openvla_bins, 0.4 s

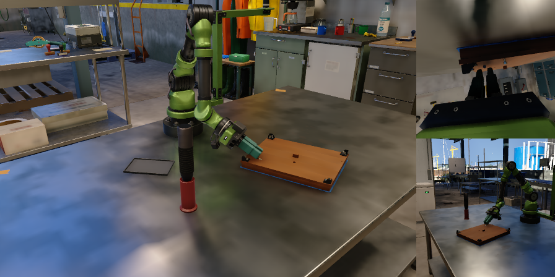R 161 46 1085, 79 60 -13, 42 -37 83, 11. Camera 534, -2 -91 -40

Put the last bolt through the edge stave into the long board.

127 131 130 127 128 127 0
